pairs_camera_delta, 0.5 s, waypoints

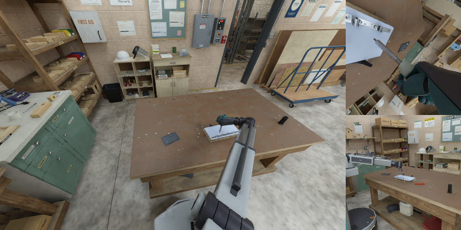R 380 21 980, -38 -50 78, -88 46 -13, 0, tips 36 65 102, 19 31 73, 5 28 74, -8 26 68, -20 27 68. Base. Camera 872, 0 -74 -67

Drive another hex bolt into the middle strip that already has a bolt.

position x=+29 y=+16 z=-9 rotation rx=+1.4 ry=-3.3 rz=+1.5 thumb thumb_x=-2 thumb_y=+3 thumb_z=-2 index index_x=+1 index_y=-1 index_z=-6 middle middle_x=+0 middle_y=+0 middle_z=+0 ring ring_x=+0 ring_y=+0 ring_z=-7 little little_x=+2 little_y=+0 little_z=-15 | base forward=+0 left=+0 turn_left=+0.0
